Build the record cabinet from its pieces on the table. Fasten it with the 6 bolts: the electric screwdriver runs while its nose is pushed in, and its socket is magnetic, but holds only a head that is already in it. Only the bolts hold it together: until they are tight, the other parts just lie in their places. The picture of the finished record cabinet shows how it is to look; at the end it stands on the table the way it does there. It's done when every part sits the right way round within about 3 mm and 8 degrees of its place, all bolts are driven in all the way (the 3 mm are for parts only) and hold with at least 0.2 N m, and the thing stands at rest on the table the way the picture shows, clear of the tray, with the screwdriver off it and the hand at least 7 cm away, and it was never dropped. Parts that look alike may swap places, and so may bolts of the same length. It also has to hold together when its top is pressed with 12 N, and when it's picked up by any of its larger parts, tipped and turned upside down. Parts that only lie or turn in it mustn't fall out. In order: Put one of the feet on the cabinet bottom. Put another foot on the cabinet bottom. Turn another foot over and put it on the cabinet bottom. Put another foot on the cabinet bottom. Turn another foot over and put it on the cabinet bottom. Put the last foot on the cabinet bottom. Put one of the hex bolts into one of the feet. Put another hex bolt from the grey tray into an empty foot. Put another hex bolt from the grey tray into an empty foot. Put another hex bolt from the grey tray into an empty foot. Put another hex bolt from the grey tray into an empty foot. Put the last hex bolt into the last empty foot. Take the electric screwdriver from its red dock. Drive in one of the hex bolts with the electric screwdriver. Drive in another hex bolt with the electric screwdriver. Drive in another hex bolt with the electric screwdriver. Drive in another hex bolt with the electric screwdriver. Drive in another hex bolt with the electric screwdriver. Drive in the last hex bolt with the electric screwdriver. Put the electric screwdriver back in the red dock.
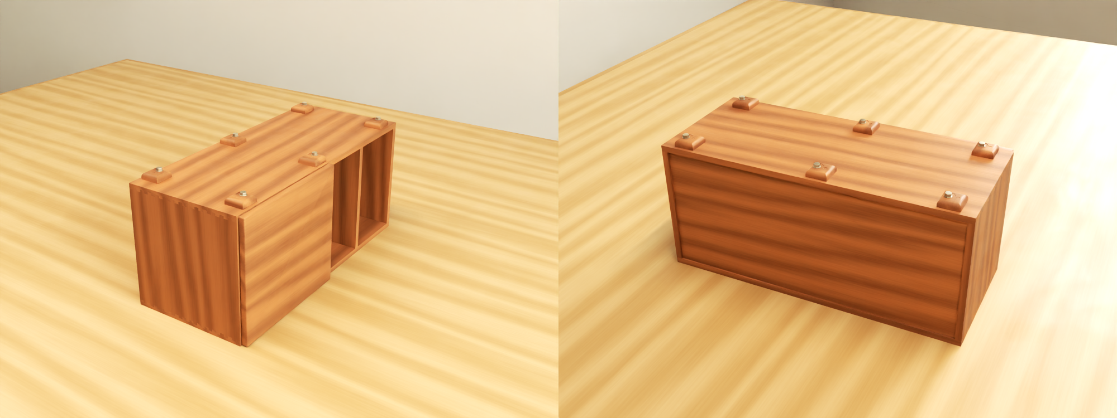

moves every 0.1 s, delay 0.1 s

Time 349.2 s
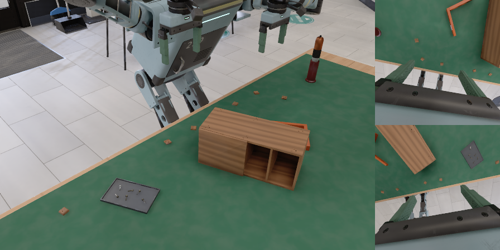C535 R494601473500600500428500430110e423559499 L574621539500600500428500431110e620596594

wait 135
R500501500 L500501500
hold
Re499495499 Le500497502
Re498491498
R500501500e498488498 L500501500
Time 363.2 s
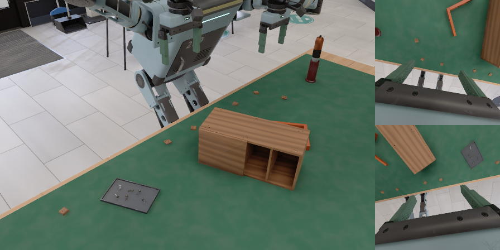C535 R494601473500600500428500430110e423558499 L574622539500600500428500431110e620596594

R500503500e499488498 Le500493504
Re499486498 Le500491505
Re499485498 Le500490505
Re499484499 Le499489506
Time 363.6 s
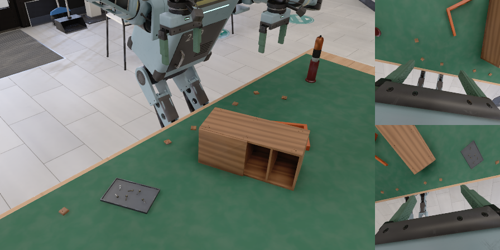C535 R494602473500600500428500430110e422552499 L574622539500600500428500431110e620592596

Re499483499 Le499489506
R500500500e500483499 Le498488506
Re500484499 L500500500e498489506
R500500500e500487499 L500500500e498491505
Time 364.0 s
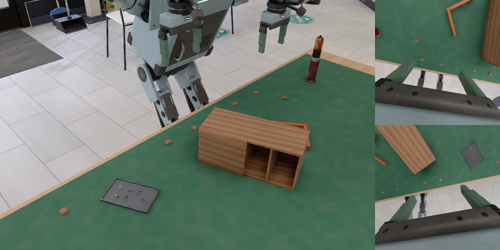C535 R494601473500600500428500430110e421545498 L574622539500600500428500431110e619587598

R500499500 L500499500
Re500493500 L500499500e499494502
hold
hold
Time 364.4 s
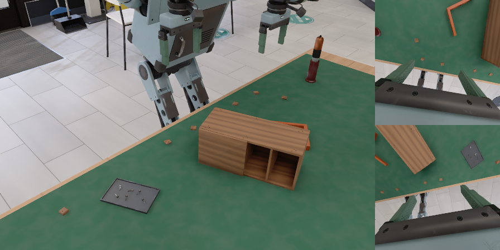C535 R494602473500600500428500430110e422541498 L574622539500600501428500431110e619584600

hold
hold
hold
hold
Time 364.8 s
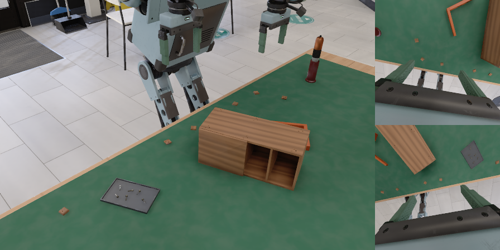C535 R494601473500600500428500430110e422540498 L574622539500600500428500431110e619584600

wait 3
R498500500
R494501498
R491503497500499499500e492504502
R488504496
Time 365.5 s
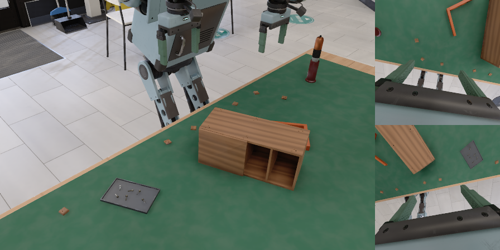C535 R493602472500600500428500430110e421541498 L574621539500600500428500431110e619584600

R486506496501498499500
R484509496501498499500e485513503
R482511496501497498500e484513504
R482513497502496498500
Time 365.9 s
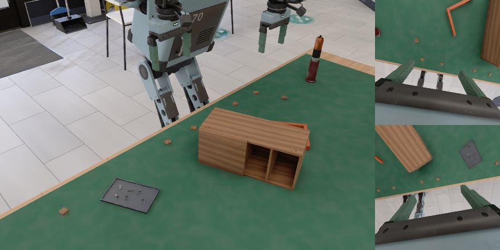C535 R487605470502600501430502428110e415546499 L574622539500600500428500431110e619583600

R482516498503495497500e482522502
R484520500503494497500
R487522502503493497500e485527502
R491524504503491497500
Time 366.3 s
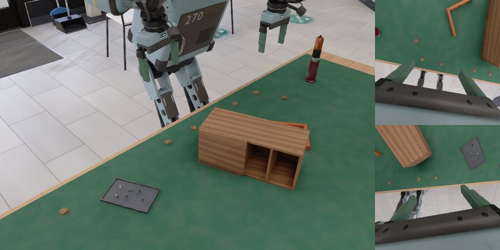C535 R479612470507600505437508423110e407555500 L574621539500600500428500431110e618583600

R496526506503488496500e490533498
R502527509504486496500e494536496
R507529512504485496500e499537494
R513529514503483495500e502538492 Le500500500
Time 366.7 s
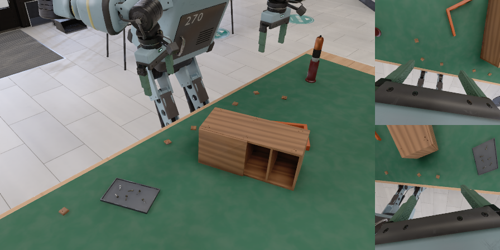C535 R478625473511599513452516414110e403569500 L574622539500600500428500431110e619583600

R519524515502480494500
R524525519502478495500e513536488
R527525520501477496500e518533487
R531518520499476495500e522527486
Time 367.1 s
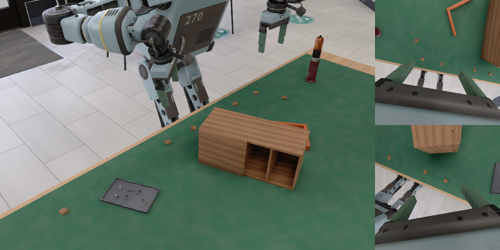C535 R487635480514597520482522404110e406585495 L574621539500600500428500431110e618583600

R533517523499475496500e526526484
R533512522498474496500e530520484
R533509521497474496500e532515485
R531506521495474497500e533510485
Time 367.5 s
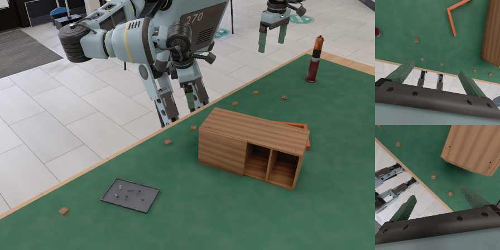C535 R501642490511597522521519404110e417596489 L574621539500600500428500431110e619583600

R529505521494474498500e534507486
R527503519494475498500e533503487
R525501517494476498500e532498488
R521501516493478499500e531497490
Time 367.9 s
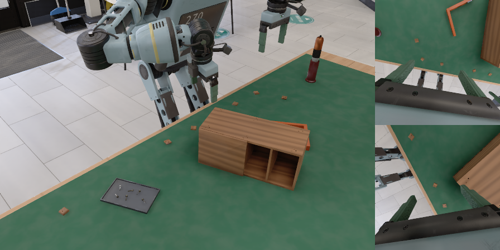C535 R513644498507598517556511418110e432599483 L574621539500600500428500431110e618583600

R518499514493480500500e529494492
R515499511493481501500e527492493
R512499509493483501500e523492494
R511499507494486500500
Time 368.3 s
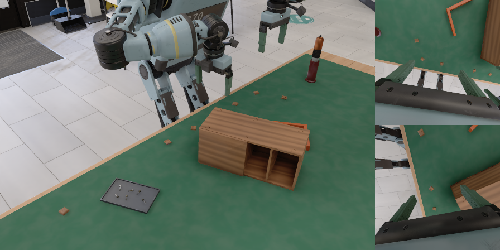C535 R521644504502600508578503438110e444597479 L574621539500600500428500431110e618583600

R508499506495489501500e516493497
R506499504496491501500
R505498503497493500500e509493498
R502500502498496500500
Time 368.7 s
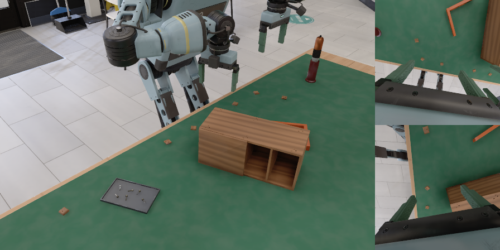C535 R524643506500600501587500451110e452594477 L574621539500600500428500431110e618583600

hold
hold
hold
hold
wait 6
